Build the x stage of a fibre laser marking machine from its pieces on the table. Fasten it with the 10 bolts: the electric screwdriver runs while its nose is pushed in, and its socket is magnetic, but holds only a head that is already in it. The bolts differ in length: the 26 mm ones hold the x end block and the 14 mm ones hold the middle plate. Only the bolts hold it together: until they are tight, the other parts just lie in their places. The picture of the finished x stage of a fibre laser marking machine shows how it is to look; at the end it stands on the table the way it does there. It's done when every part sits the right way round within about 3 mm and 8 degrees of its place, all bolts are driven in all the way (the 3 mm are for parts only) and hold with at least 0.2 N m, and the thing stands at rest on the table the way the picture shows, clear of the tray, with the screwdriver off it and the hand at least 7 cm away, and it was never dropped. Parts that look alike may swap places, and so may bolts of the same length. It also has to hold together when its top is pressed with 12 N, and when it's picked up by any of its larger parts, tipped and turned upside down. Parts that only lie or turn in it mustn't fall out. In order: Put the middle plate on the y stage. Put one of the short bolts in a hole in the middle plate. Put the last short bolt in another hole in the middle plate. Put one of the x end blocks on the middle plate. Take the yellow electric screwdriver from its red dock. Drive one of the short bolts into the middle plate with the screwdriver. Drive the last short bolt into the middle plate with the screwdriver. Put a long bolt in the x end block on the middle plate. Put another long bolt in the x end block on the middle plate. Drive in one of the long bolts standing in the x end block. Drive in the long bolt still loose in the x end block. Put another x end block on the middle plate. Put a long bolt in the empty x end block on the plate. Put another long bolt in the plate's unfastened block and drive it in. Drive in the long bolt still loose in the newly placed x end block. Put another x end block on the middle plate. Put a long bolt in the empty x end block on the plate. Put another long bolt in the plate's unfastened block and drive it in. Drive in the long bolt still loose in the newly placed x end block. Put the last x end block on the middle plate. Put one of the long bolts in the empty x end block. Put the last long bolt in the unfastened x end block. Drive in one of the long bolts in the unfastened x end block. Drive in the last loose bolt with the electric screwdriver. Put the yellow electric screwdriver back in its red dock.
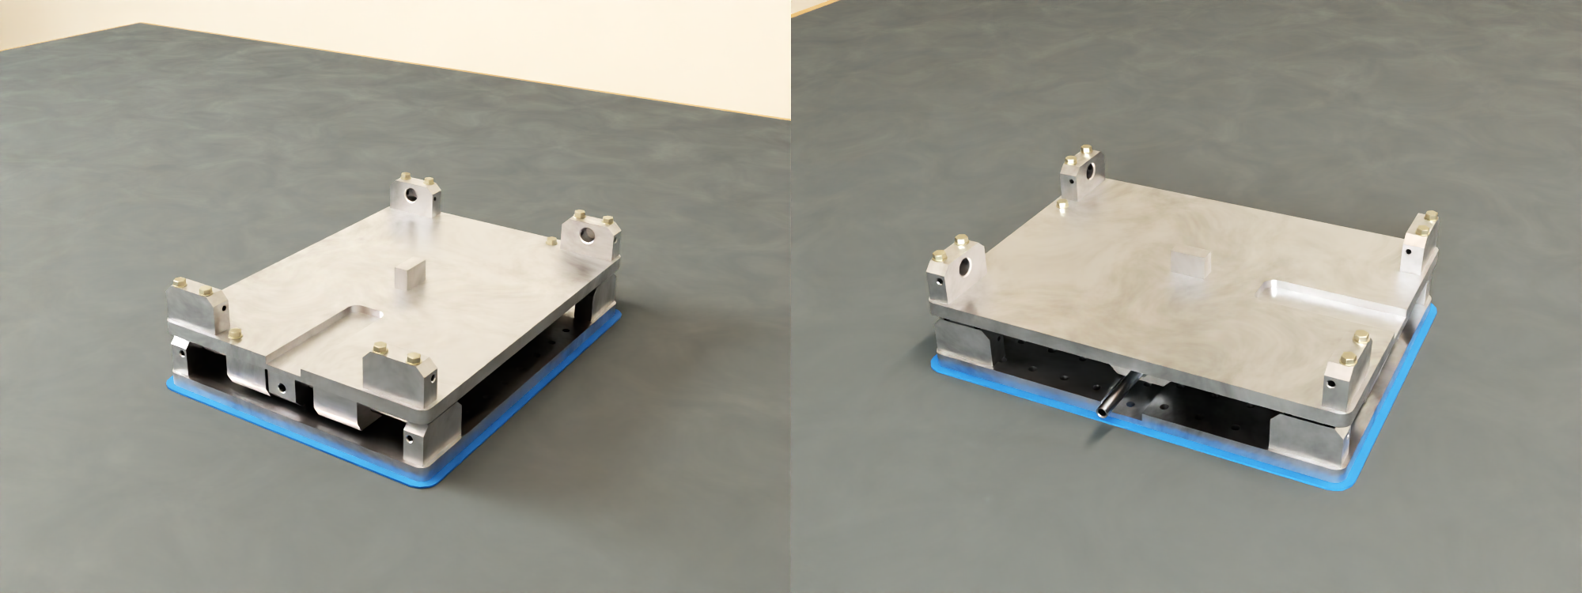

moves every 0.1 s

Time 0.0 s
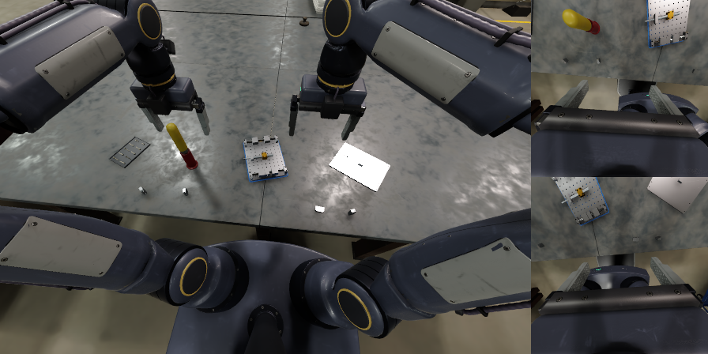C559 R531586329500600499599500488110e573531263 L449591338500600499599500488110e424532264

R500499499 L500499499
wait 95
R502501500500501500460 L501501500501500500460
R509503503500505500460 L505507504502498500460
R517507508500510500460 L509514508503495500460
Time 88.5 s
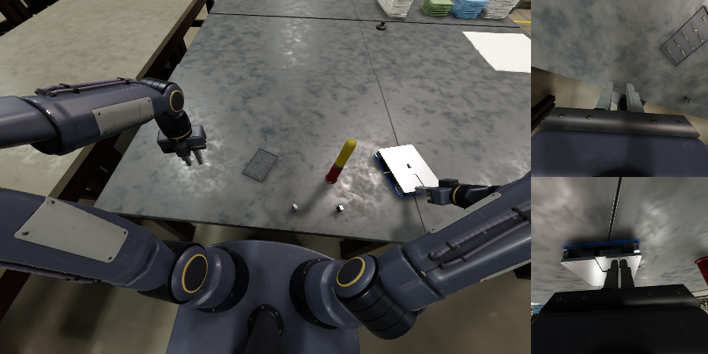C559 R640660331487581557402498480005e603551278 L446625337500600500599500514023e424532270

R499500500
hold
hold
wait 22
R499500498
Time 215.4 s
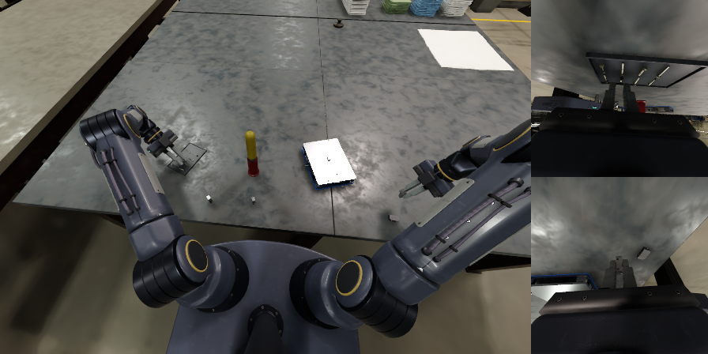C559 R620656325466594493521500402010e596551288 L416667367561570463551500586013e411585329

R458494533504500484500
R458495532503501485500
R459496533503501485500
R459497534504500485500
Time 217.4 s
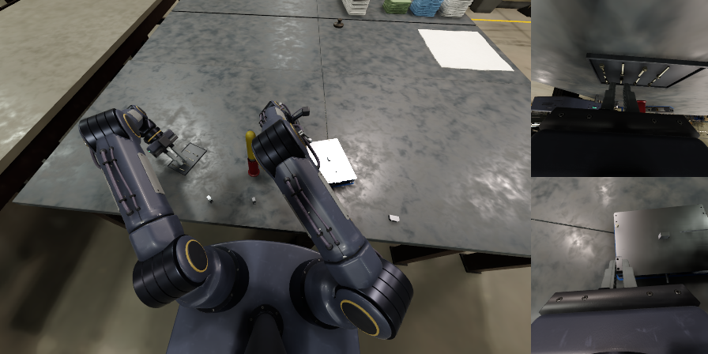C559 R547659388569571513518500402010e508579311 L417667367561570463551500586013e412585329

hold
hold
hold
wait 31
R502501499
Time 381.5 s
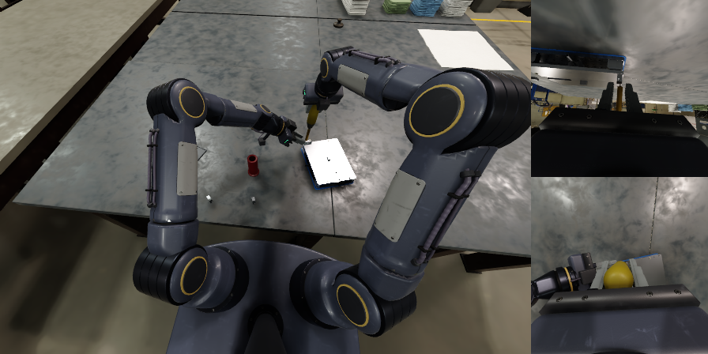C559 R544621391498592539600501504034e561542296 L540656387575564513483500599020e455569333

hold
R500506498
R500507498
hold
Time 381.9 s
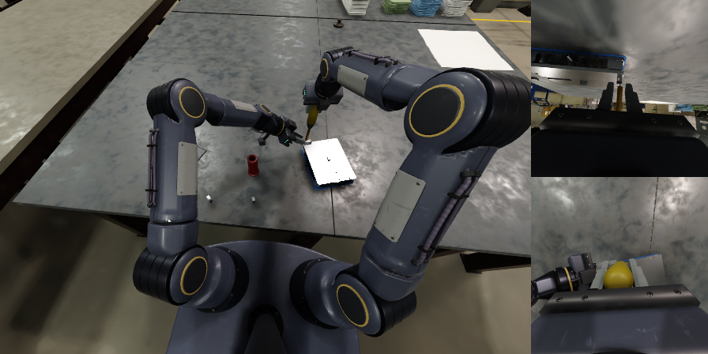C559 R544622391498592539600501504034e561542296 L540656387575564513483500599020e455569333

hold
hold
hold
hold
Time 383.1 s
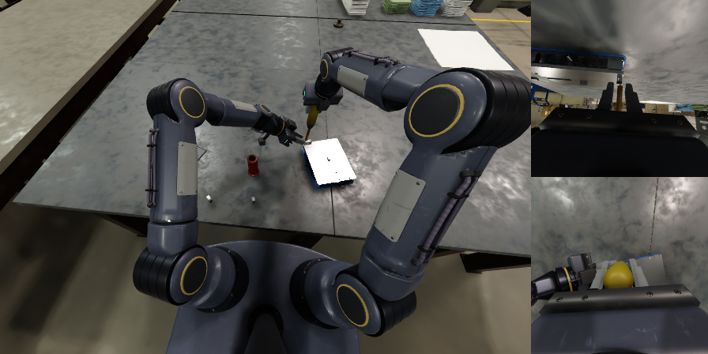C559 R544622391498592539600501504034e561542296 L540656387575564513483500599020e455569333

R500507498
hold
hold
hold
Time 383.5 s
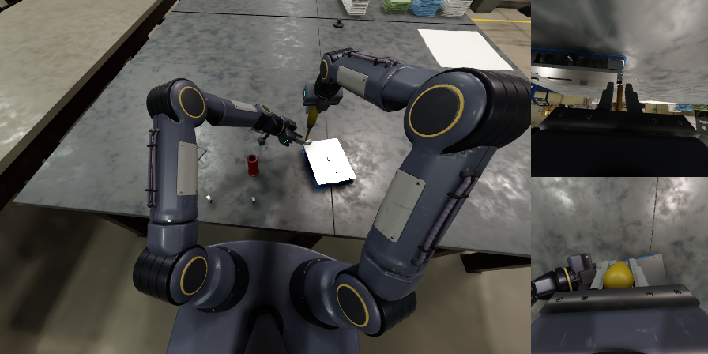C559 R544622391498592539600501504034e561542296 L540656387575564513483500599020e455569333

hold
hold
hold
hold
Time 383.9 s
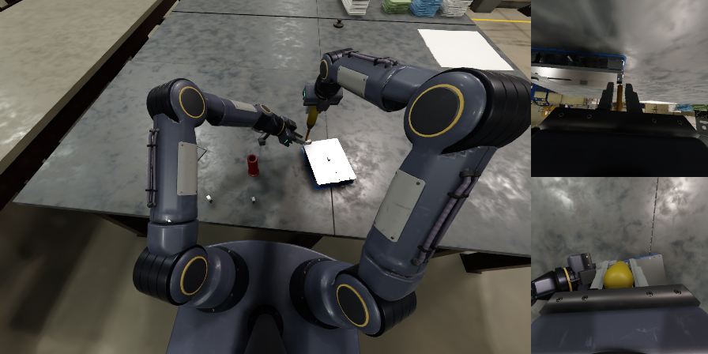C559 R544622391498592539600501504034e561542296 L540656387575564513483500599020e455569333

hold
R500507498
hold
hold
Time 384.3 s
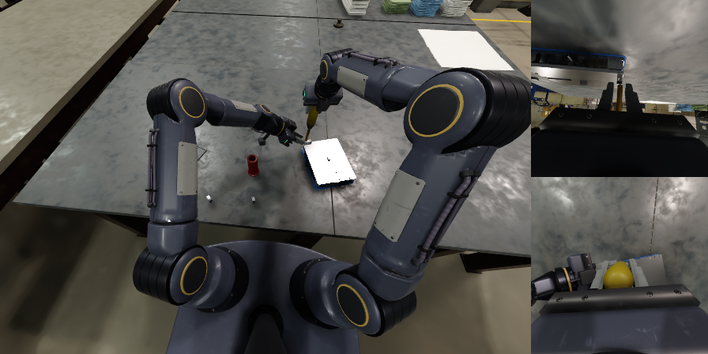C559 R544622391498592539600501504034e561542296 L540656387575564513483500599020e455569333

hold
hold
hold
hold
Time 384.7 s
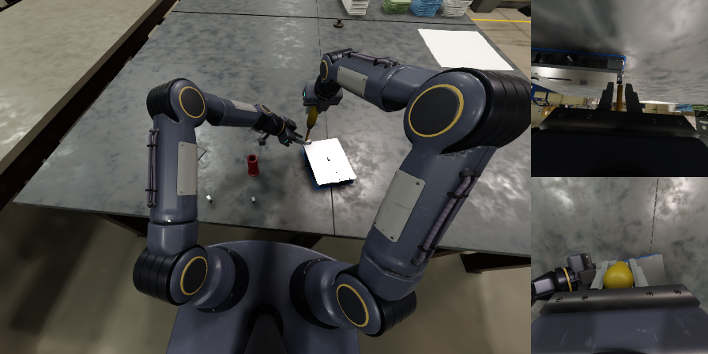C559 R544622391498592539600501504034e561542296 L540656387575564513483500599020e455569333

hold
R500507498
hold
hold
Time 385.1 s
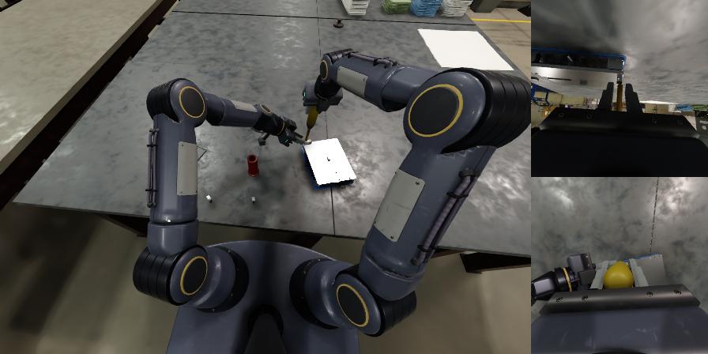C559 R544623391498592539600501504034e561542296 L540656387575564513483500599020e455569333

hold
hold
hold
hold
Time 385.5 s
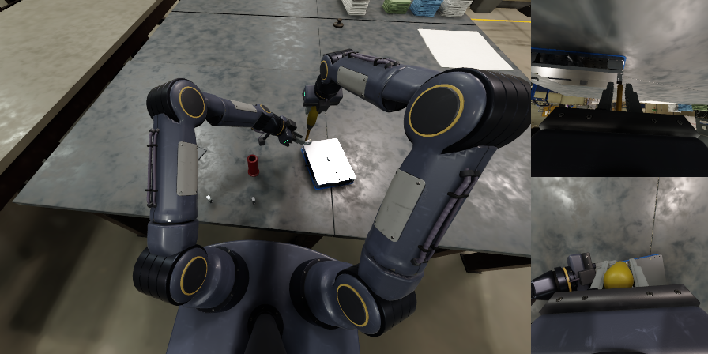C559 R544623392497592539600501505034e561542296 L540656387575564513483500599020e455569333

hold
hold
hold
hold
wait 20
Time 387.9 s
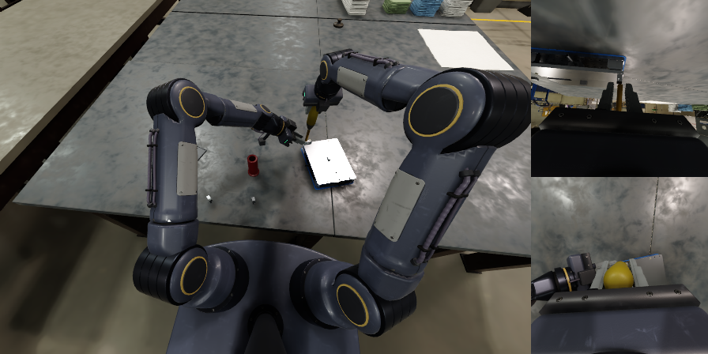C559 R544623392498592539600501504034e561542296 L540656387575564513483500599020e455569333

hold
hold
hold
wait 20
R500506498
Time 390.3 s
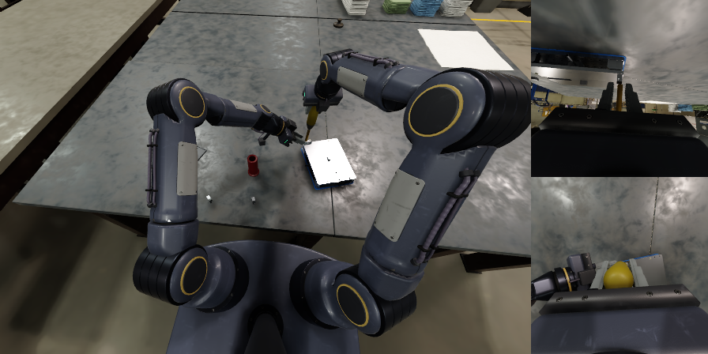C559 R544623392498592539600501504034e561542296 L540656387575564513483500599020e455569333

R500500498 L498495497500503501500
R501491498 L495490493500508502504
R506481493 L488489485500513503500
R513472487 L480492475500516504500
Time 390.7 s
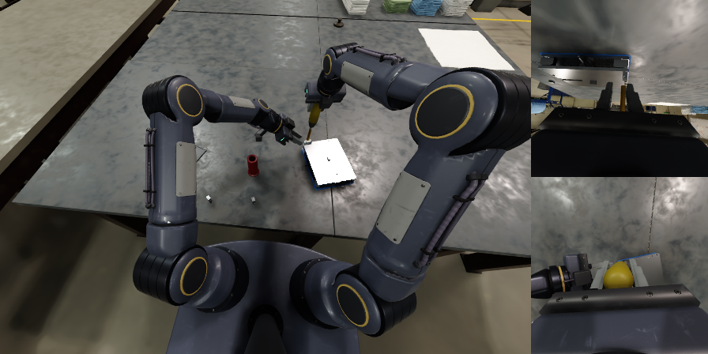C559 R546618390498592538600501504034e561541294 L536652382574567503496500600024e454566331

R521473481 L475495469500518504500
R529482476 L473497466500519504500
R534491473 L474500466500519505500
R534494472 L474501466501519505500
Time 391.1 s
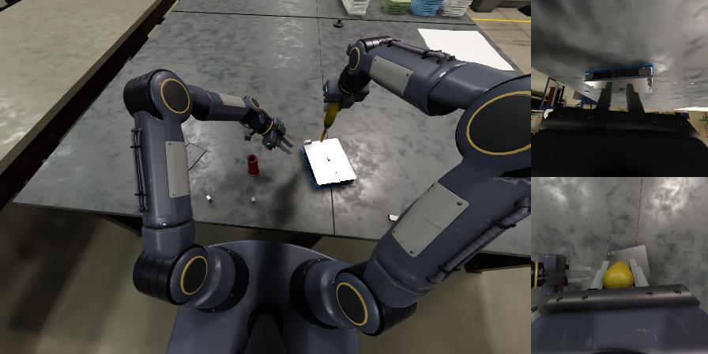C559 R558611380498592539600501504034e568536283 L525652369568572484523500597024e450562328

R535496471 L473502466501520505500
R534496471 L472502466501519504500
R533495473 L474502466501519504500
R531495473 L474502465502519504500
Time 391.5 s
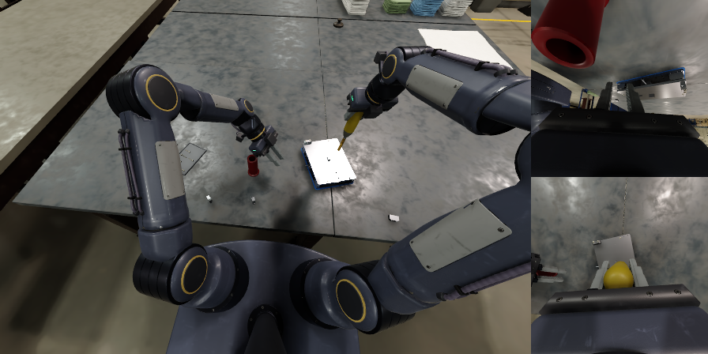C559 R572610369498592539600501504034e575534272 L514653355557576468549500587024e446558325

R526496477500500500500 L474503464502519504500
R519496482 L474503465503519504500
R511497490 L474505467503519504500
L474505468503519504500
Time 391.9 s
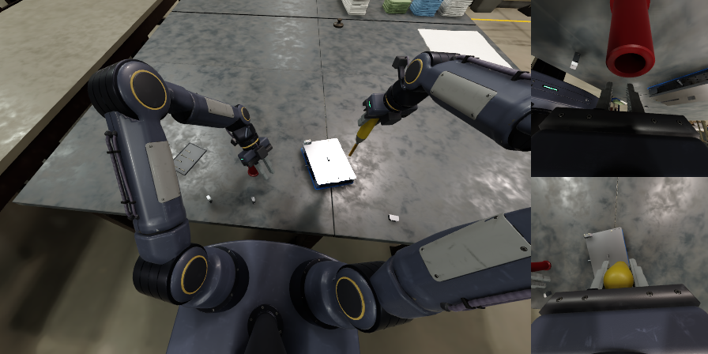C559 R579609363497592539600501504034e578533264 L503654341543580458571499570024e444553321

L472506467503519504500
L473507467503519503500
L475509469503519503500
L479511473504519503500
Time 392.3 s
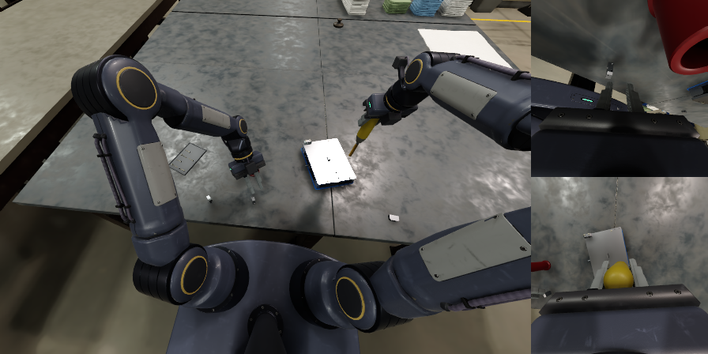C559 R579609363497592539600501504034e578533264 L492658328526584452588500548024e442550317

L486511483504519502500
L494510493504518502500
L498507498503513501500
L500504499501506501500
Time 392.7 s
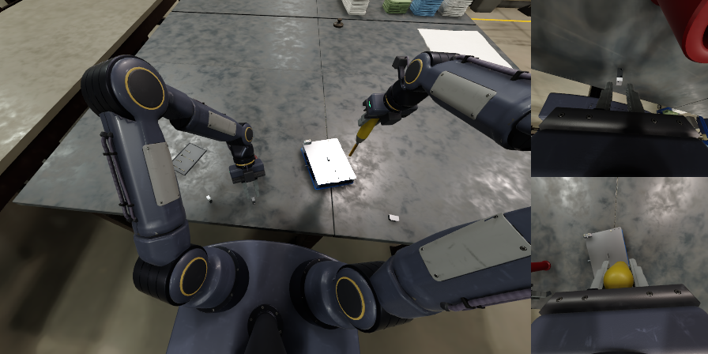C559 R579609363497592539600501504034e578533264 L489662325515587452596499528024e445550318

R499498498
L500500499500500500500
hold
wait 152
L499501499
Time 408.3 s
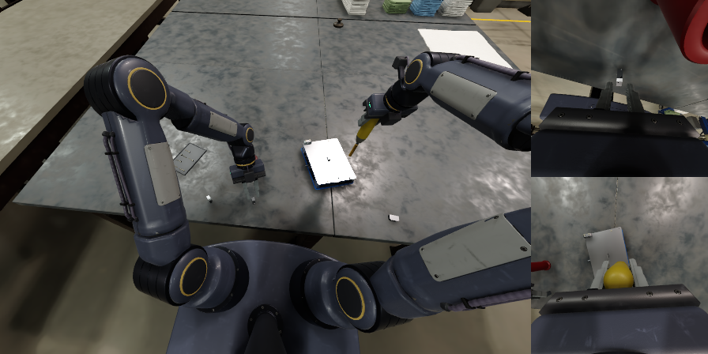C559 R579609363497592539600501504034e578533264 L489662325514587452596500527024e446550318

L499508500500501500500
L499515500500502500500
L499515500
L500511500
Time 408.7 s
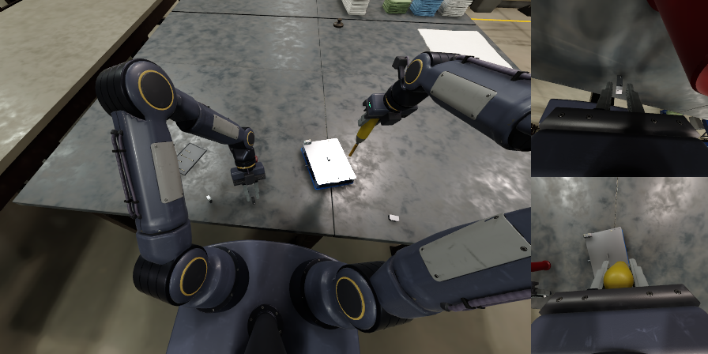C559 R579609362497592539600501504034e578533264 L489667325513586451597500526024e447553321

L500507499
L499504499
hold
hold
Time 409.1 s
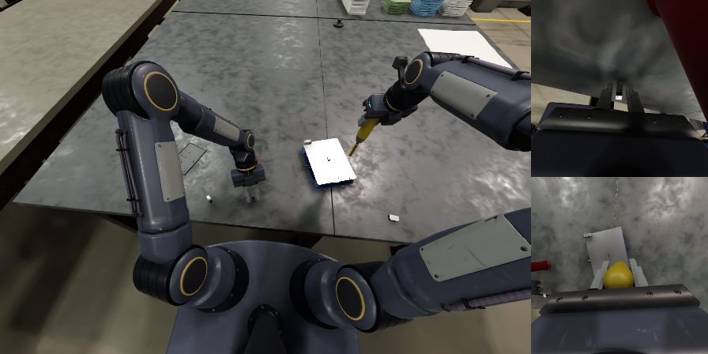C559 R579609362497592539600501504034e578533264 L489669325513586452597500526024e448555322

L500500499500500500476
hold
hold
hold
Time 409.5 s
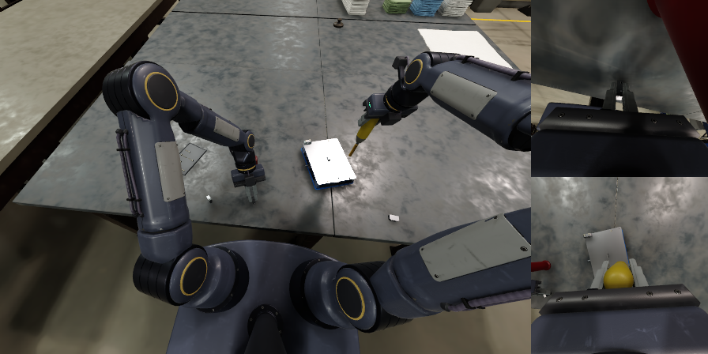C559 R579609363497592539600501504034e578533264 L489669325513586451597500526010e448555323

hold
hold
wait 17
L500494499502502500500
L501486499504504501500
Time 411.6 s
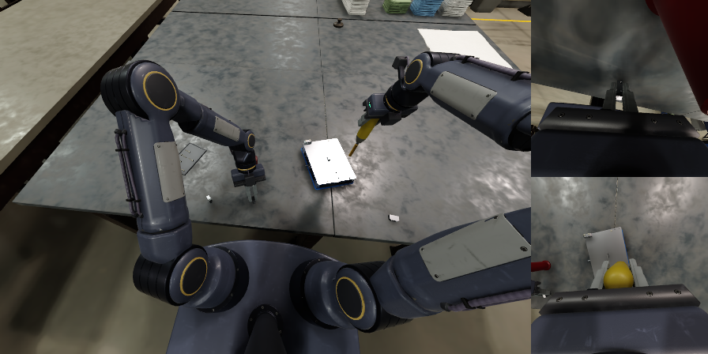C559 R579609362497592539600501504034e578533264 L489668325512587453597499524010e448554322

L505483501507507501500
L511485502510511502500
L516487503512513502500
L519489503513514502500
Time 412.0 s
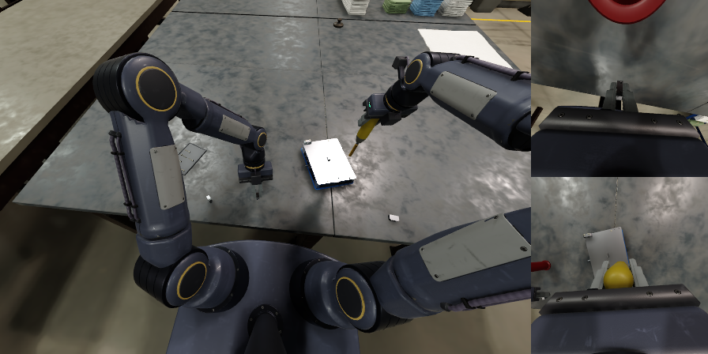C559 R579609363497592539600501504034e578533264 L494662326503594465600500508010e452548316

L519491503513514501500
L520493503513514500500
L520494504513513499500e512493490
L521494504513514498500
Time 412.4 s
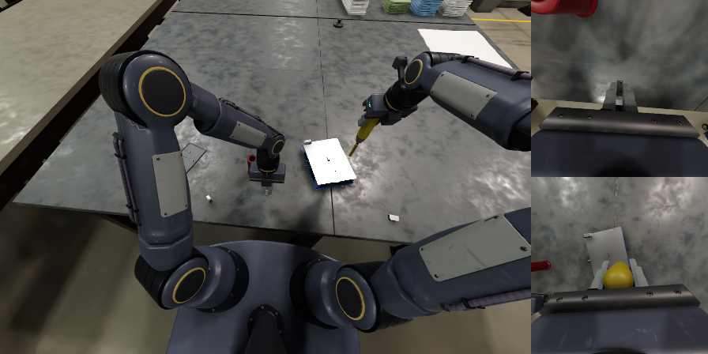C559 R579609363497592539600501504034e578533264 L503659328498599483599500488010e458544310

L521494504513514498500
L521495503513514497500
L520496504513513496500
L521496504513514496500
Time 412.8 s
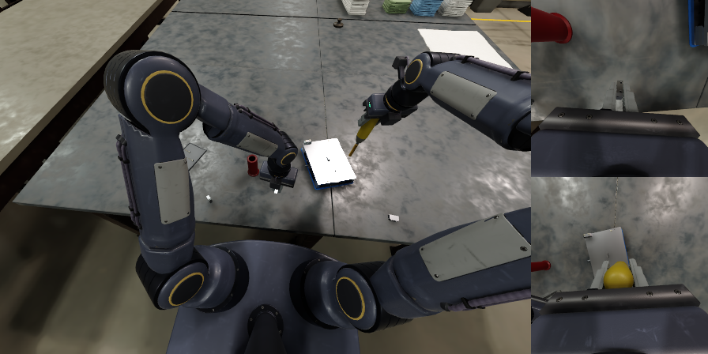C559 R579609363497592539600501504034e578533264 L512658330501600502595499468010e463541305

L521496504513513496500
L520496504512513495500
L520496504512513494500
L520497504511514493500
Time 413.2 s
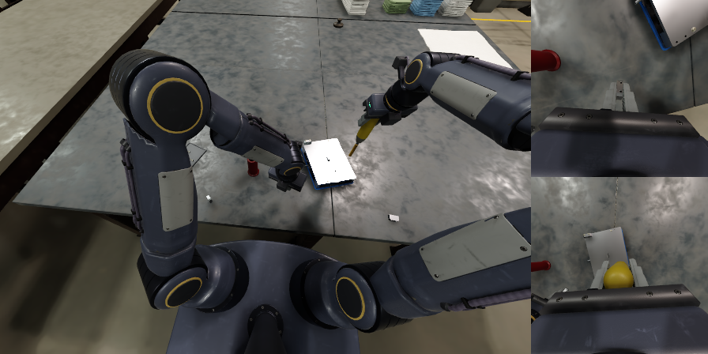C559 R579609363497592539600501504034e578533264 L520656332509598517588500452010e468539301

L520497503511514493500
L521497504511514493500
L521497504511513492500
L521497505510513491500
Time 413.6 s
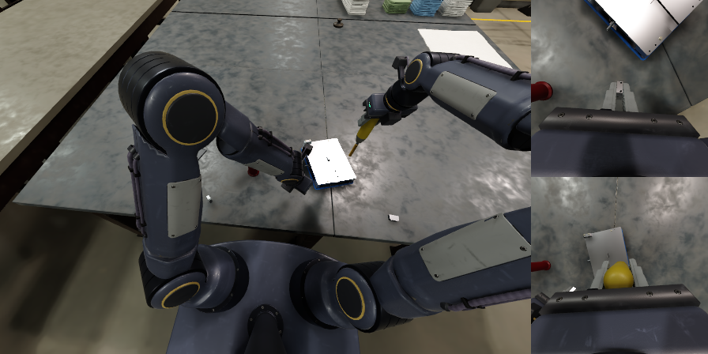C559 R579609363497592539600501504034e578533264 L530656334527592530575500433010e473538296

L521497504510514491500
L520499504509514491500
L520499504508513490500
L521498504508513489500
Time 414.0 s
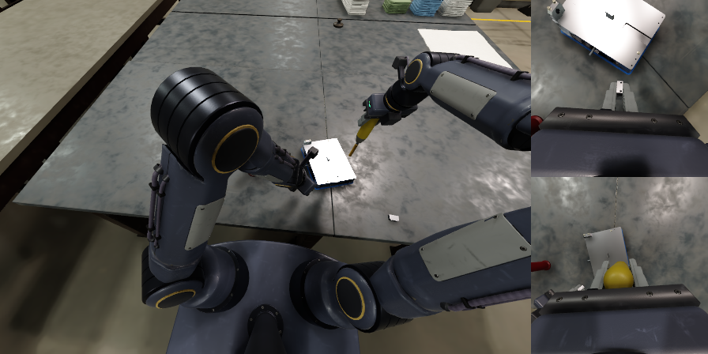C559 R579609363497592539600501504034e578533264 L539656336545583533560500420010e485539288

L521498504508514489500e538513481
L520498505507514489500
L520499506507514488500
L520500505506513487500
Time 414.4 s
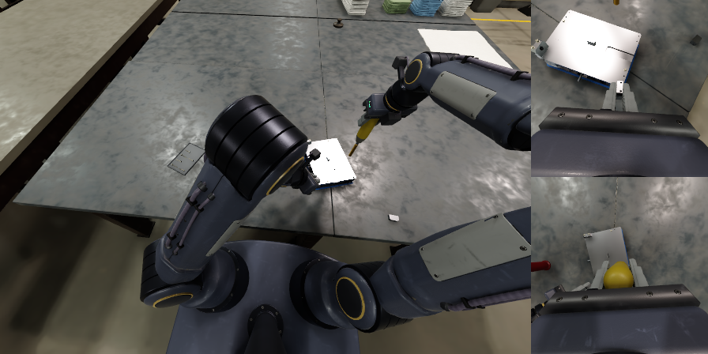C559 R579609363497592539600501504034e578533265 L548655339564571530542500409010e497544284

L520502504505513487500e517520517
L519504504505514487500
L513506504504513488500
L505508502503513488500
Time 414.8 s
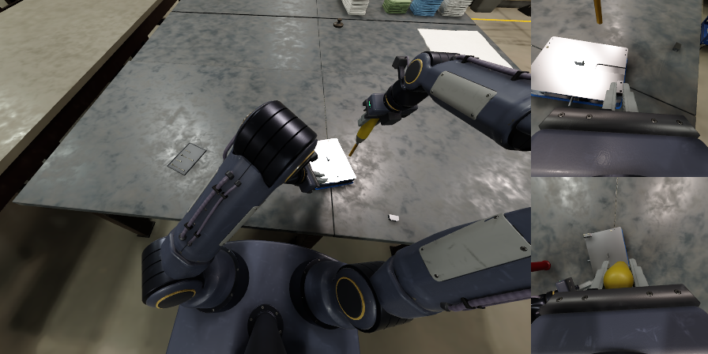C559 R579609363497592539600501504034e578533264 L555658340580556520524500403010e503553293

L500507499502509491500
L499505498501505495500
hold
L499500499
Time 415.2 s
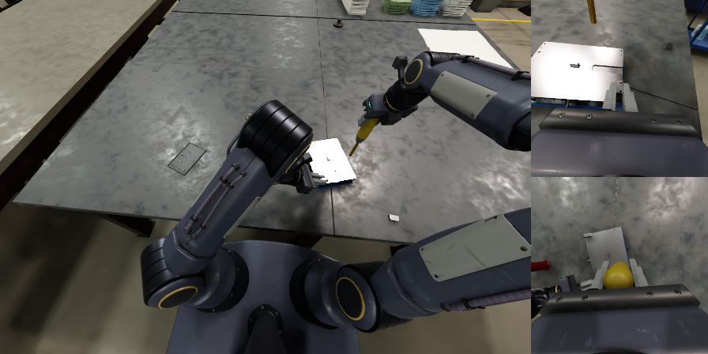C559 R579609363497592539600501504034e578533264 L555660340585550515517500401010e504558300

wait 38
L499500500
hold
L499501500501500500500
L499502500
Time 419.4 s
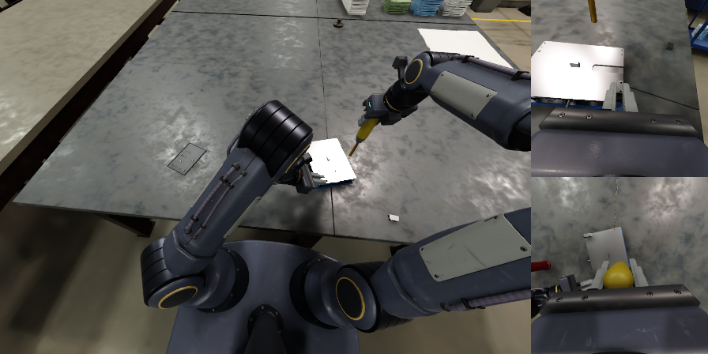C559 R579609363497592539600501504034e578533264 L555660340585551515517500401010e504558300

hold
hold
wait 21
L499500499500500500515
L499500499500500500509
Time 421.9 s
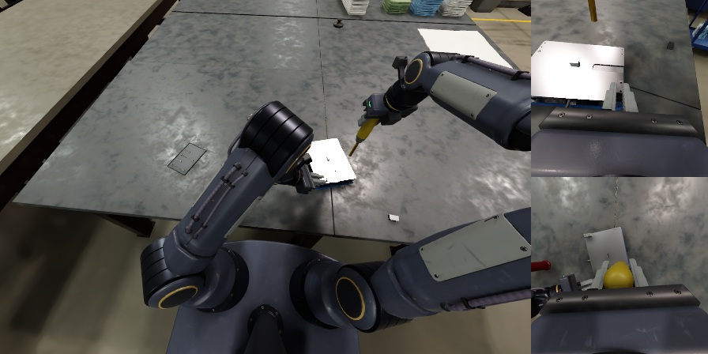C559 R579609363497592539600501504034e578533264 L555661341585550515517501401010e504559301

hold
hold
hold
hold
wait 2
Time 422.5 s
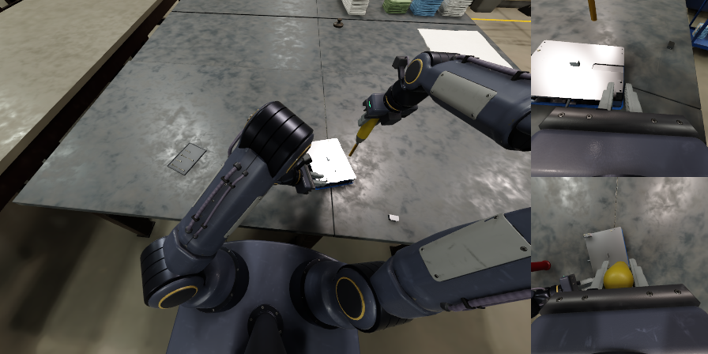C559 R579609363497592539600501504034e578533264 L555661340585550515517501401019e504559301

hold
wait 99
L499492499500499500500
L499482499500497500500e495486488
L491473501500491501500
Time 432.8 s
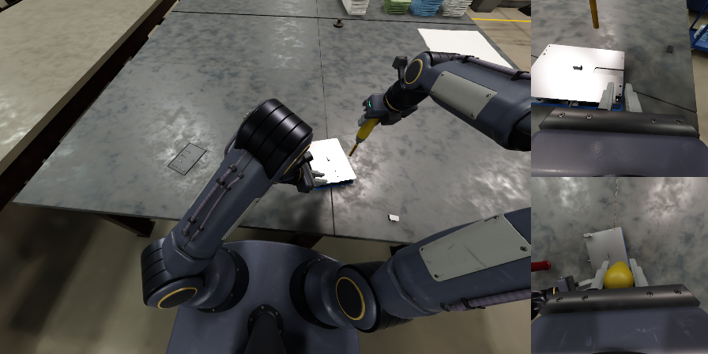C559 R579609363497592539600501504034e578533264 L555656340584551518520501402019e503556298

L481470503500486501494
L470472505499482501500e482472475
L463478508499481502500
L458484510499481502504
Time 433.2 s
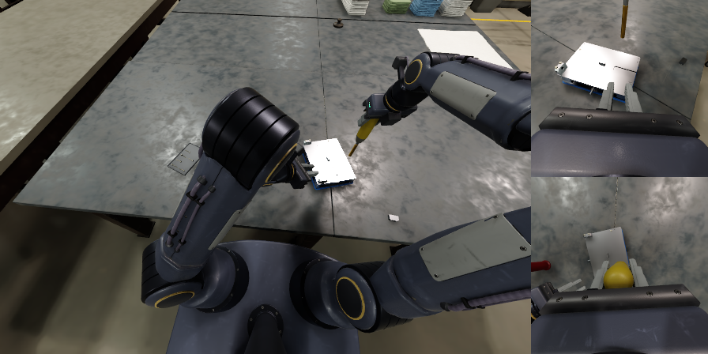C559 R579610363497592539600501504034e578533265 L542646344576553538545500410014e495545289

L456488511499481502500e486486484
L455490510499481502500
L456492509499482502500
L456493510499481501500
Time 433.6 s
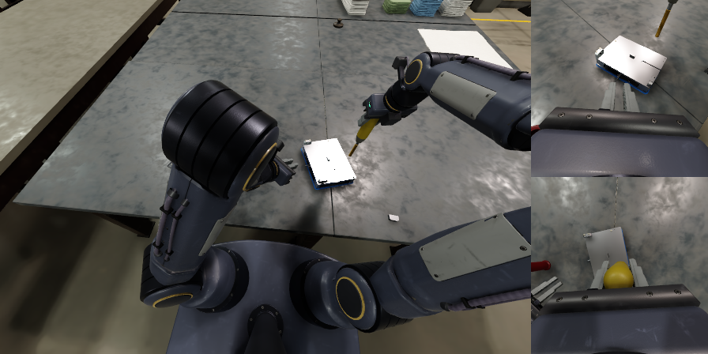C559 R579610363497592539600501504034e578533265 L523642348561556556567500426013e489539282

L456494510499481501500e494494488
L457496510499481502500
L456497510499481502500
L456499509498482501500
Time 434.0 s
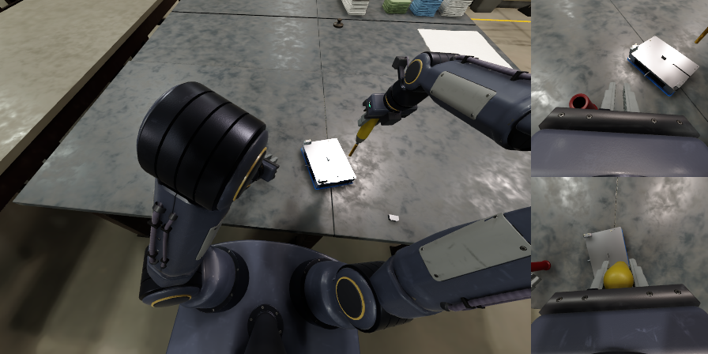C559 R579609363497592539600501504034e578533265 L505640353543558569585501447013e486536278

L455500509498481501500e500499496
L455500509498481501500
L455500510499481501500
L456501510499481501500e505503503
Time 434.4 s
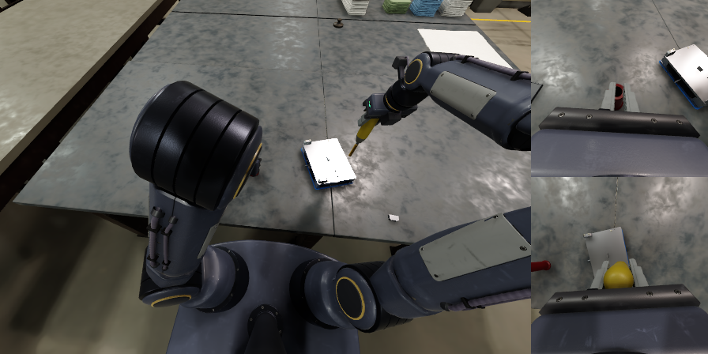C559 R579609363497592539600501504034e578533265 L486641357522560577596501472013e485536278

L456501510498481501500e507504504
L456502509498481500500
L456504509498481500500
L456505509498481500500
